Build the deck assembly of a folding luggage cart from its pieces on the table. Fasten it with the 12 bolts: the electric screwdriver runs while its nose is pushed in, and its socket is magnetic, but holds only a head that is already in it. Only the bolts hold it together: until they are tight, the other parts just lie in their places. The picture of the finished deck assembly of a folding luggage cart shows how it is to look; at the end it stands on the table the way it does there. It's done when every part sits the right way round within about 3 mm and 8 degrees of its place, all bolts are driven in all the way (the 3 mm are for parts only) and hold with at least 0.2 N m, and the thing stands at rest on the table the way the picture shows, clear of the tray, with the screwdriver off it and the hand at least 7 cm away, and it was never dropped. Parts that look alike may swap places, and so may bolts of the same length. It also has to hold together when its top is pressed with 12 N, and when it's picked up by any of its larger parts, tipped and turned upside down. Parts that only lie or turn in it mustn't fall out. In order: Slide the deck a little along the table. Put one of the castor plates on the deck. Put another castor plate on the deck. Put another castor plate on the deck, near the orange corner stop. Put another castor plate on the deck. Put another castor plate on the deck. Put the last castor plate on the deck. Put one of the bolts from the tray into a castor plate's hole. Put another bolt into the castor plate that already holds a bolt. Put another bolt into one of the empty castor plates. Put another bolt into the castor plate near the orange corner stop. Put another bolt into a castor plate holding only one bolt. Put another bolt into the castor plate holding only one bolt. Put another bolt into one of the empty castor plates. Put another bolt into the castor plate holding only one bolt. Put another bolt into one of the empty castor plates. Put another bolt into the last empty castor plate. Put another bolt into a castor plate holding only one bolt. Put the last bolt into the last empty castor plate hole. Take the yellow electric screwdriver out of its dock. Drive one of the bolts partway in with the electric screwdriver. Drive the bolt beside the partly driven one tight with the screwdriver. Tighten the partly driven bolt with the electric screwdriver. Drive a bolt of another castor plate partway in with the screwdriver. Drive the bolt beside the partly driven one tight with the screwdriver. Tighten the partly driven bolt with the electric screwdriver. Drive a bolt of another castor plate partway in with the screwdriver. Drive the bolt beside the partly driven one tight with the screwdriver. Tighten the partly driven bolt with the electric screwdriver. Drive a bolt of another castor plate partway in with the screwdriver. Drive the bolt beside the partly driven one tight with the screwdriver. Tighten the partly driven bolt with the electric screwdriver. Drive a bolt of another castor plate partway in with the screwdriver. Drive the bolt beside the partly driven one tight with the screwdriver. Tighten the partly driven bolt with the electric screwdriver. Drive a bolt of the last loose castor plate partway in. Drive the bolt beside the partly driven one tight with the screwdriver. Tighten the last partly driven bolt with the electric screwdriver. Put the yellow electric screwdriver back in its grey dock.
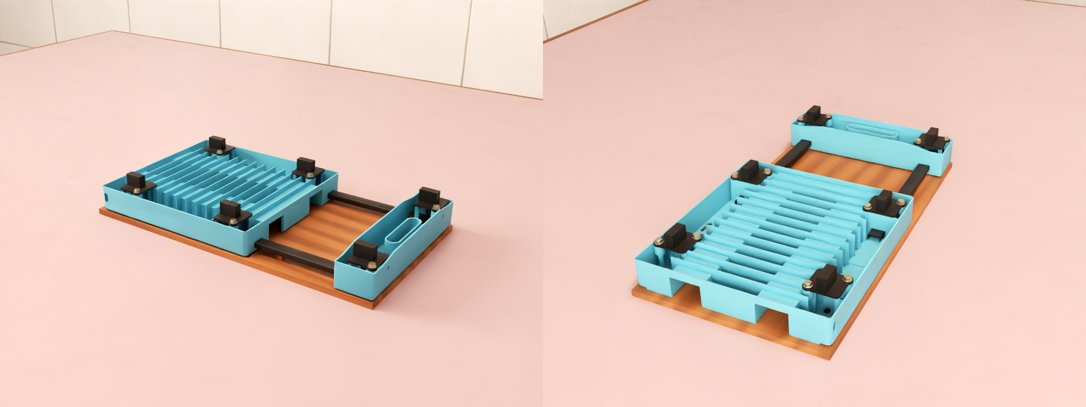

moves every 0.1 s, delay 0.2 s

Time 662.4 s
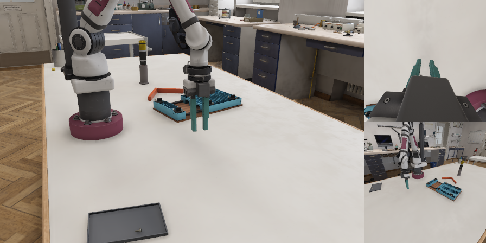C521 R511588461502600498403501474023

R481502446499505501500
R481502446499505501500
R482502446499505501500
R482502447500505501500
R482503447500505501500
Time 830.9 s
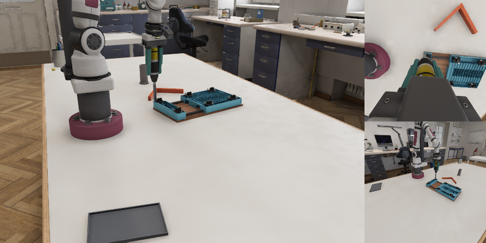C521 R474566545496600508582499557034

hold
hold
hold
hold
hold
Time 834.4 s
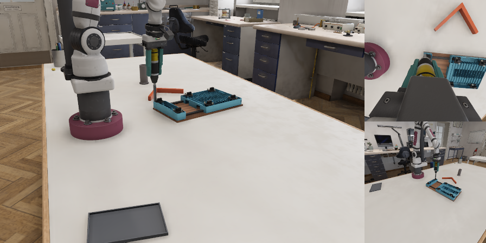C521 R474567545495600508582499557034

hold
hold
hold
hold
hold
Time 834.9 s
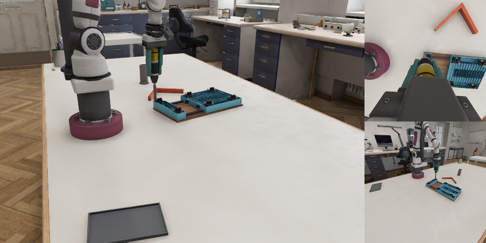C521 R474567545495600508582499557034

hold
hold
hold
hold
hold
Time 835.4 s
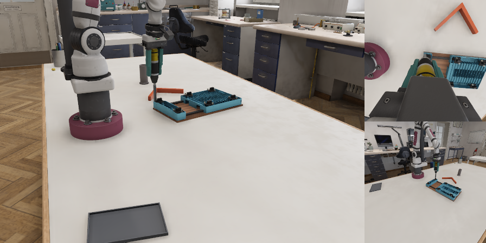C521 R474567545495600508582499557034

hold
hold
hold
hold
hold
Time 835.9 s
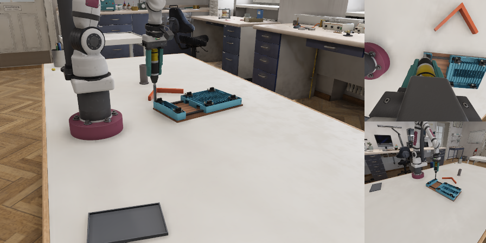C521 R474567545495600508582499557034

hold
hold
hold
hold
hold
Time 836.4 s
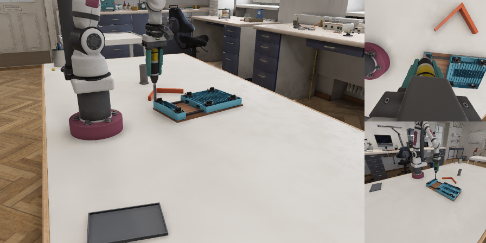C521 R474567545495600508582499557034

hold
hold
hold
hold
hold
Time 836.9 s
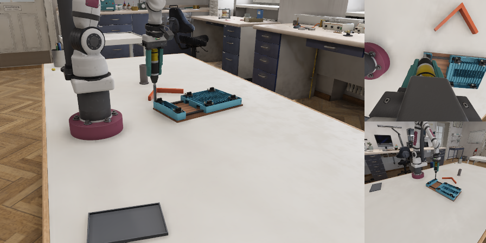C521 R474567545495600508582499557034

hold
hold
hold
hold
R500503500499500500500
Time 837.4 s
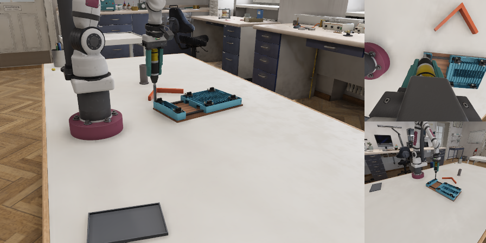C521 R474567545495600508582499557034

R502502502498500502500
R504502504496500503500
R505502505495500504500
R505502505495500503500
R505502506495500504500
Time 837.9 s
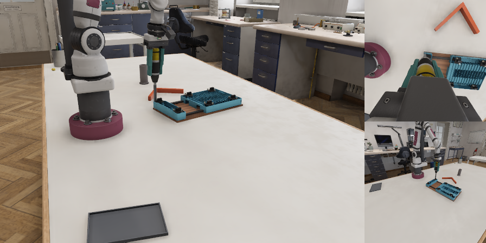C521 R475567546492600505582504557034

R506502507495501504500
R506503507495501504500
R506503507495500504500
R506503507496500504500
R506503507496500503500
